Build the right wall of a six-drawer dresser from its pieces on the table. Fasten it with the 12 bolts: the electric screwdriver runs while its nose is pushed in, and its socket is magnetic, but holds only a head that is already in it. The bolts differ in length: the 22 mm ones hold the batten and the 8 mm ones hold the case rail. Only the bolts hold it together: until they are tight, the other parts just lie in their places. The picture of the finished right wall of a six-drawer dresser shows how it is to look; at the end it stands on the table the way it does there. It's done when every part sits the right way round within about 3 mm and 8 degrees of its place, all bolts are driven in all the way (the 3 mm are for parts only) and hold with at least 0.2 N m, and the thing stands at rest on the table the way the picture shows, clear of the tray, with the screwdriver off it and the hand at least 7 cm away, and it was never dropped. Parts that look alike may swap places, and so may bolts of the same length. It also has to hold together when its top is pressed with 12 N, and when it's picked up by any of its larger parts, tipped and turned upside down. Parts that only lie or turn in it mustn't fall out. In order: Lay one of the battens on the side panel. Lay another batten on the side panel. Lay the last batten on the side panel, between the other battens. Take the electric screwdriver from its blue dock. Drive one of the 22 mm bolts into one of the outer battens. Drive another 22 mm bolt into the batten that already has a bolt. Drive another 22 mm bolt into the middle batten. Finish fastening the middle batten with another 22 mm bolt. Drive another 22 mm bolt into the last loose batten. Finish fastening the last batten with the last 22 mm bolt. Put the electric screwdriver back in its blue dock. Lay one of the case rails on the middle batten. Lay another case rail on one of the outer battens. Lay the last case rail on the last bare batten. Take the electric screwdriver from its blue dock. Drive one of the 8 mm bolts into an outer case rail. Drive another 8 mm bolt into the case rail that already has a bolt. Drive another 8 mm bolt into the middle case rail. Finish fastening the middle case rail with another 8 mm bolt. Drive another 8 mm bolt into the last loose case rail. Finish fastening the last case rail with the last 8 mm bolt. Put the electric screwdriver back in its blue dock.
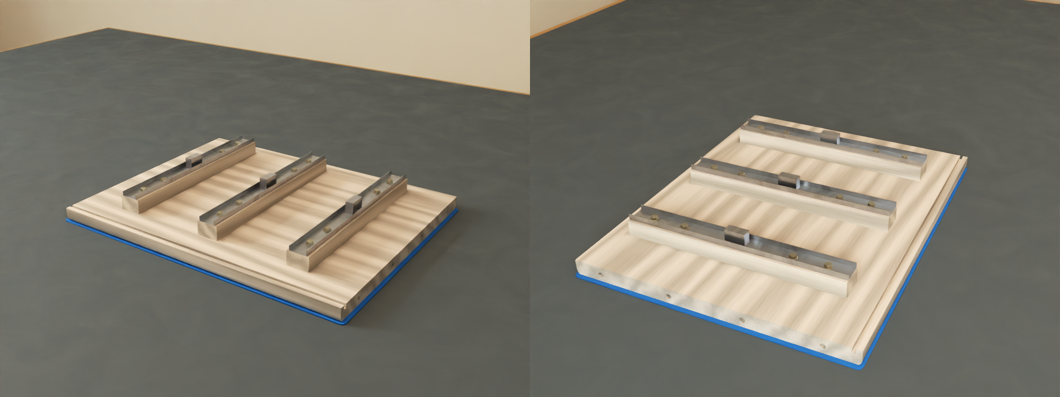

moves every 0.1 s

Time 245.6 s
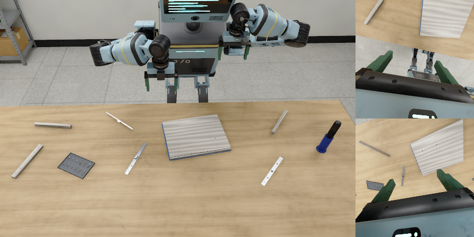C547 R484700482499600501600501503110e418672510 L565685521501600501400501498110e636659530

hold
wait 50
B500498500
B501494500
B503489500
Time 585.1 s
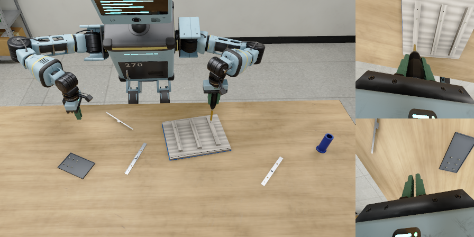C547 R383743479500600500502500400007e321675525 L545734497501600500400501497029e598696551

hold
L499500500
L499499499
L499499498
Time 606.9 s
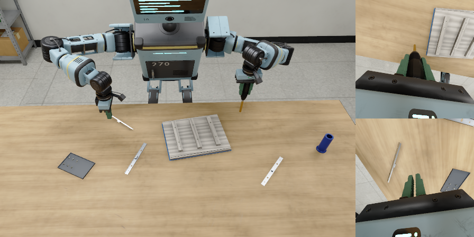C547 R421743480500600500501500400007e360676526 L583719498501600500400501498029e635695546

B501538499
B500537500
B500535500
B500533500
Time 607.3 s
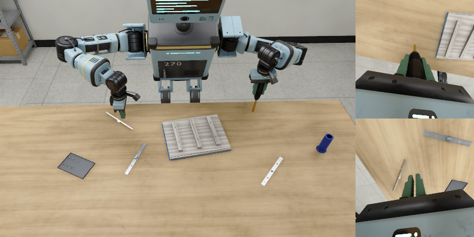C547 R438743481500600500501500400007e376676527 L600719498501600500400501498029e652695546

B500531500
B500528500
B500525499
L499499500 B500522499
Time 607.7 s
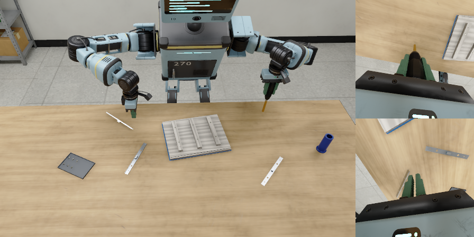C547 R450743482500600500501500400007e388676527 L612719499501600500400501498029e664695547

B501518500
B501514500
B500510500
B500506500
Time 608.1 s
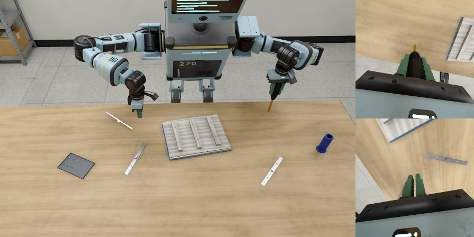C547 R456743481500600500501500400007e394676528 L619719498501600500400501498029e670695546

hold
hold
hold
hold
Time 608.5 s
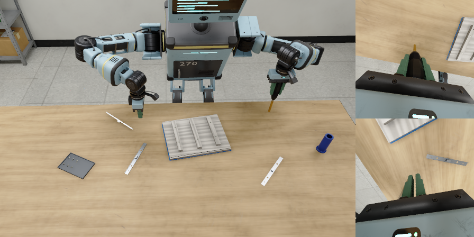C547 R457743482500600500501500400007e395676527 L619719498501600500400501498029e671695546

hold
hold
hold
hold
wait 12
